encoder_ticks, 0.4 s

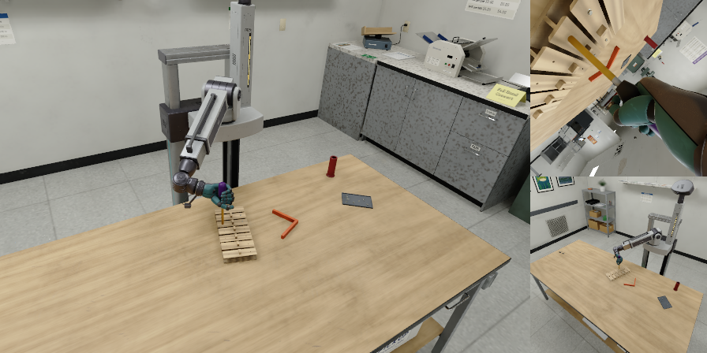R joints 44 70 77 76 -91 153, 587 -213 921, 96 25 -12, -27 94 -22, 0, tips 35 65 101, 19 31 74, 5 29 74, -8 26 68, -20 27 67. Torso joints 675. Base. Camera 1591 -749 1815, -69 47 -55, 53 85 6
2548,2842,77,2912,1018,3789,0,35,65,101,19,31,74,5,29,74,-8,26,68,-20,27,67,675,0,0,2048

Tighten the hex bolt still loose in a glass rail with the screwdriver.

2489,2874,48,2797,1126,3803,0,34,67,102,21,30,68,5,29,74,-8,26,62,-17,28,53,675,0,0,2048
